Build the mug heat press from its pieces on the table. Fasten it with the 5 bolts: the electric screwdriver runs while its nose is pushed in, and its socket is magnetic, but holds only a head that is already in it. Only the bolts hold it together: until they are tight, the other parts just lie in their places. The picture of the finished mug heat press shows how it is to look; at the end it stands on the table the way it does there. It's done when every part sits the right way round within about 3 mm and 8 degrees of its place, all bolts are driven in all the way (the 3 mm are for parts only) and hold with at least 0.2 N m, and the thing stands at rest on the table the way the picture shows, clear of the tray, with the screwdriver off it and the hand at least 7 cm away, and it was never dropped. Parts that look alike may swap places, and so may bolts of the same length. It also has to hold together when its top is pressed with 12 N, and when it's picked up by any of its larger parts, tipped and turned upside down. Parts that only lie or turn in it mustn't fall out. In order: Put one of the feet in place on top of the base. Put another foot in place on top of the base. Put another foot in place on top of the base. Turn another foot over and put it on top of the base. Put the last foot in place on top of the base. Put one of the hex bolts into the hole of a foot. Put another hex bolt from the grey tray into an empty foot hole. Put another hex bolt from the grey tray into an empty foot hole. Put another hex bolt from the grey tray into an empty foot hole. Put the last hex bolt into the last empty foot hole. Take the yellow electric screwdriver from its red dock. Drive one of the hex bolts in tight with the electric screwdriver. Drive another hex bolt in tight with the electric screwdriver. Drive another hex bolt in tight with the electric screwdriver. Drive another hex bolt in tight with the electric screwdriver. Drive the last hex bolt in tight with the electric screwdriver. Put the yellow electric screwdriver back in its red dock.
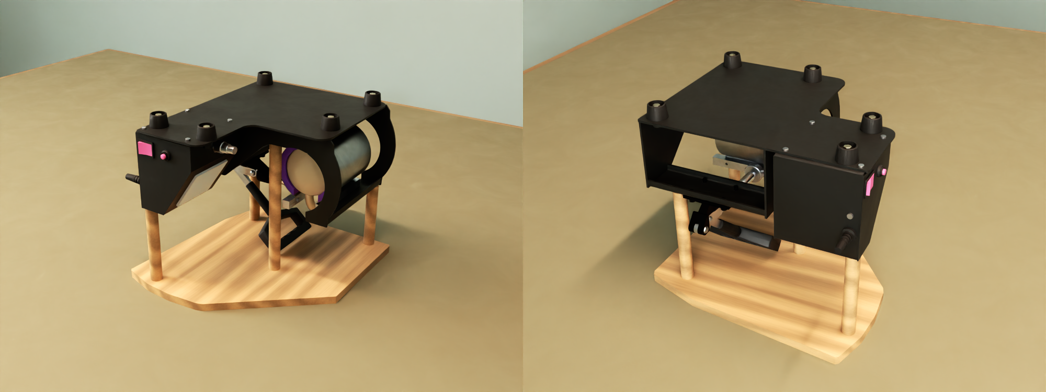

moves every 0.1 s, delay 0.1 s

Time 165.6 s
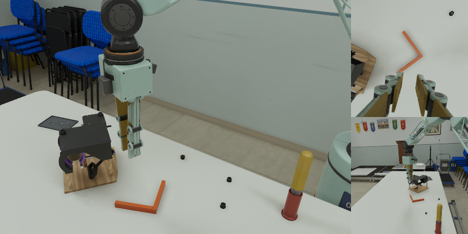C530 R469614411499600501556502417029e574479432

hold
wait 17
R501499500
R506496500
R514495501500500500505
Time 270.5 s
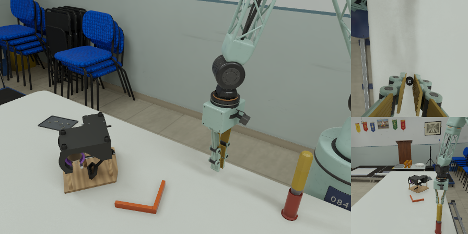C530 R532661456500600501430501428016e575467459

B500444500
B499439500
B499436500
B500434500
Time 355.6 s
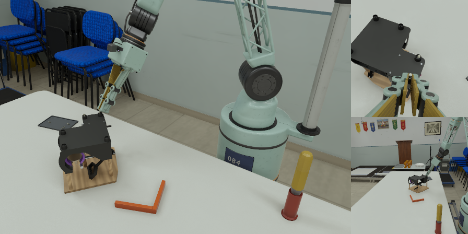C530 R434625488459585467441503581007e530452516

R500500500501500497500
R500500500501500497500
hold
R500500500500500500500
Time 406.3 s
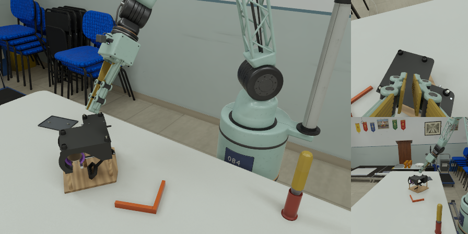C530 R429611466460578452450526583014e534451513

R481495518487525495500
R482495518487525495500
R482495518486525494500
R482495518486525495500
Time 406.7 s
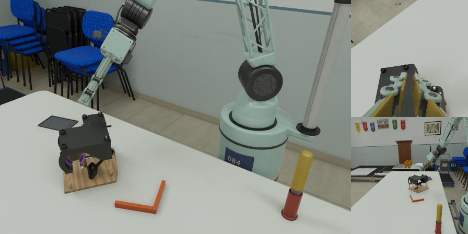C530 R421609474450573453486546588014e532451515

R481496518486525495500
R482497518485525495500
R481497519485524496500
R481497520485524496500
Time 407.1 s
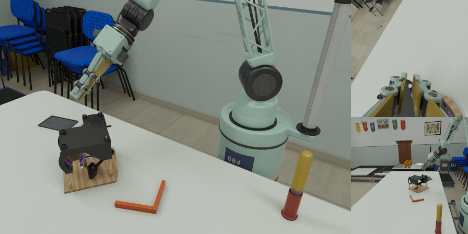C530 R413608482440568458521564574014e529452517

R481497519485524496500
R480497519485524497500
R480498519485524497500
R480500520484524497500
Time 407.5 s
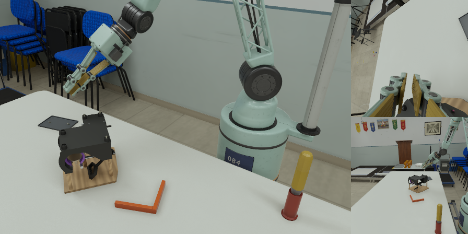C530 R405607490431563465547576545014e526453517

R480501520484524498500
R479503520484524498500
R480505519484524498500
R480508520484524498500
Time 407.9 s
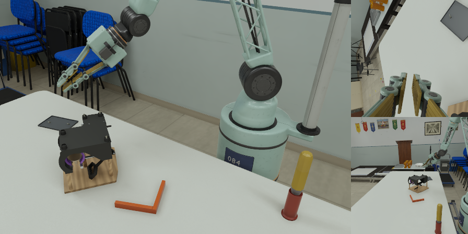C530 R396608498424560475560580507014e520455518

R481511519484524498500
R481512518484524498500
R481515517484525498500
R482516518484525499500
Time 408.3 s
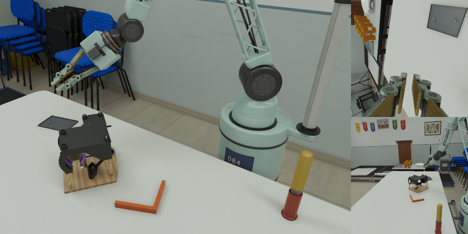C530 R388613506420558487559573466014e511459516

R483517517484524499500
R483519517484524500500
R483521515485525500500
R484521514485525500500
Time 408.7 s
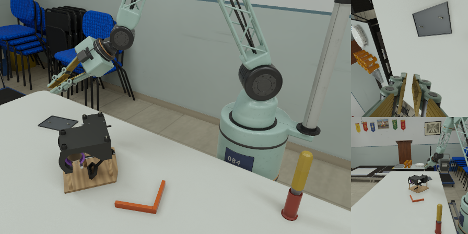C530 R381620514419559501542559431014e500465514

R485521514485525501500
R485523515485525502500
R485524514486525502500
R486524514486525502500
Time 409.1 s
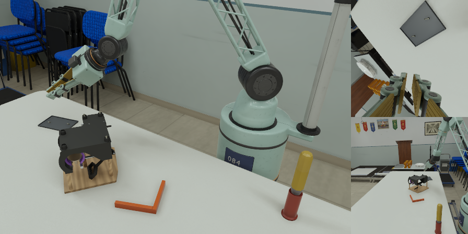C530 R374629520421560516512540409014e488472510

R486523513486525503500
R485525513487526504500
R485526514487526505500
R483530516488525505500
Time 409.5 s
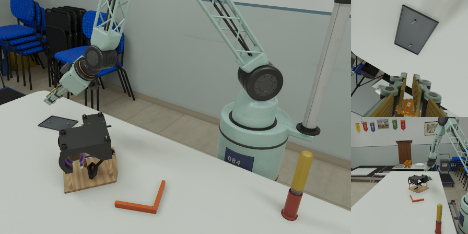C530 R367640527427562531476519405014e477481506

R481533518488525505500
R481536517491521504500
R482536516494516503500
R487530512497510502500
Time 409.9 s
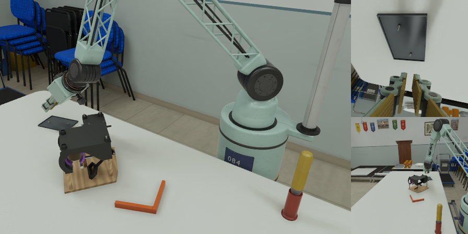C530 R360653535436564543445502416014e463494504

R492523506499505500500
R498512501
R499505499
hold
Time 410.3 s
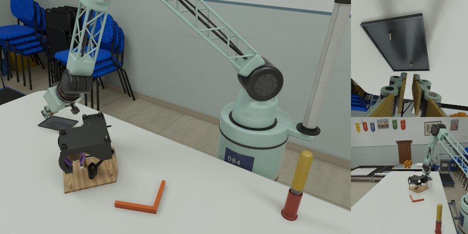C530 R357662537439564546439500420014e458500504

hold
hold
hold
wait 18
R500503500
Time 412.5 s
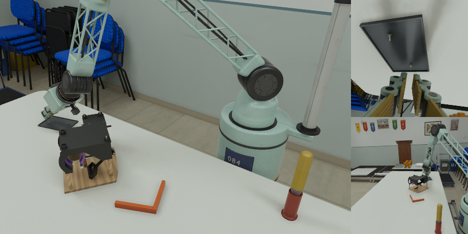C530 R357662537439564546440500420014e458500504

R500508501
R500512501
R500513501
R501512500
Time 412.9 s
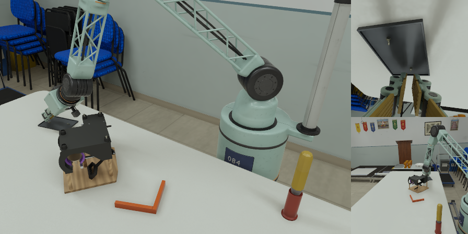C530 R357666537439564546440500420014e455503504

R500508500
R500504500
R500502500
R500503500
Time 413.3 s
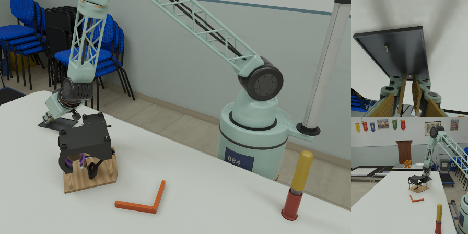C530 R357668537439564546440500420014e454504503

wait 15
R501502500
R501501500
R501501499
hold
hold
R501502500500500500493
R501502500500500500493
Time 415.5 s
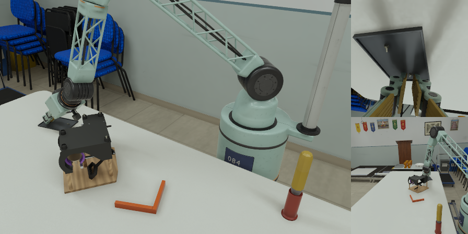C530 R357668537439564546440500420014e454504503

R500502500500500500494
R500499500
hold
R500501500
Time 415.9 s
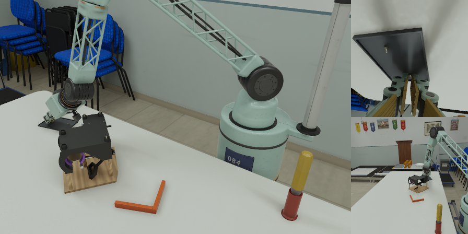C530 R357668537438564546440500420006e454504503

hold
hold
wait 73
R500499500
R500490500
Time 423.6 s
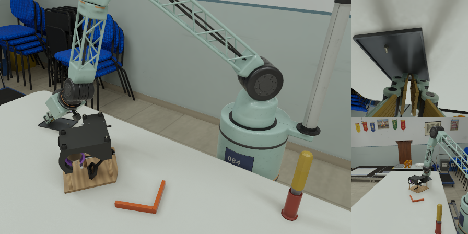C530 R357668537438564546440500420006e454504503

R500478499499501500500
R502463498497503500500
R502454496496505501500
R503448495493508503500
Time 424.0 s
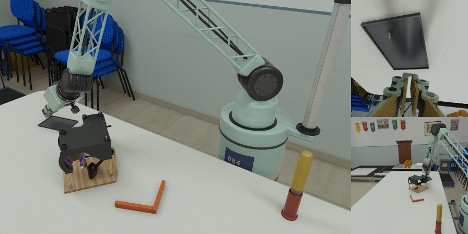C530 R358654536439564547437497423006e463494503

R504447495491512504500
R504446495488516506500
R503447492485519507500
R505450490484521507500
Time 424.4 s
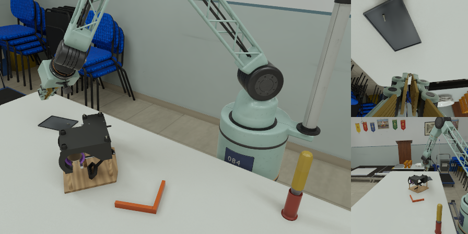C530 R359631534444568547423478440006e478480503

R508453484483521507500
R512459476483521508500
R516465470483522508500
R520473464483522508500
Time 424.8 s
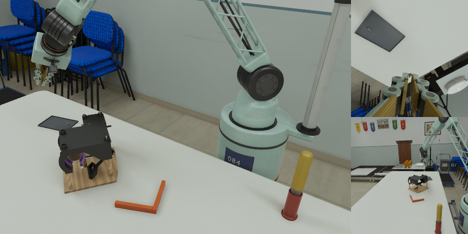C530 R364613525450573546413457474006e492470501

R522481460483522507500
R523488456483522507500
R524494455483522507500
R525498454483522507500
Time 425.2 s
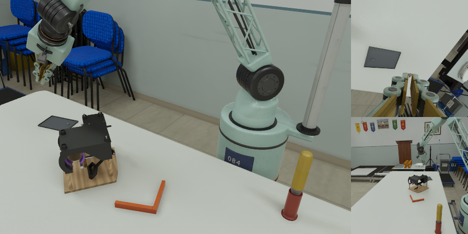C530 R374607507455579542417445514006e502465495

R525502455482521507500
R524503455482521507500
R524501456482522507500
R523503455482522507500
